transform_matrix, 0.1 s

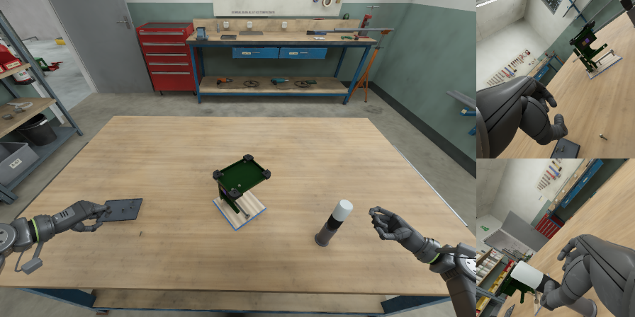R 391 -372 182, 18 98 2, 98 -17 -11, 25, tips 13 14 91, 14 65 91, 5 37 62, -8 33 56, -18 33 50. L 402 389 163, 33 -27 -91, -69 58 -42, 6, tips 15 -26 91, 15 -53 92, 5 -36 62, -8 -34 55, -18 -33 50. Base. Camera 134 0 670, 72 0 -69, 0 -100 0
right matrix: 0.107 0.978 0.178 0.391 -0.041 -0.175 0.984 -0.372 0.993 -0.113 0.022 0.182; gripper: 0.025; thumb: 0.013 0.014 0.091; index: 0.014 0.065 0.091; middle: 0.005 0.037 0.062; ring: -0.008 0.033 0.056; little: -0.018 0.033 0.050
left matrix: -0.641 -0.694 0.328 0.402 -0.767 0.583 -0.268 0.389 -0.005 -0.423 -0.906 0.163; gripper: 0.006; thumb: 0.015 -0.026 0.091; index: 0.015 -0.053 0.092; middle: 0.005 -0.036 0.062; ring: -0.008 -0.034 0.055; little: -0.018 -0.033 0.050
base: 0.000 0.000 0.000

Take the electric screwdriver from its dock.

right matrix: 0.045 0.984 0.173 0.397 -0.007 -0.172 0.985 -0.374 0.999 -0.046 0.000 0.170; gripper: 0.024; little: -0.018 0.033 0.049
left matrix: -0.641 -0.694 0.327 0.402 -0.767 0.582 -0.269 0.389 -0.004 -0.424 -0.906 0.162; index: 0.015 -0.054 0.091; ring: -0.008 -0.035 0.055; little: -0.017 -0.033 0.050
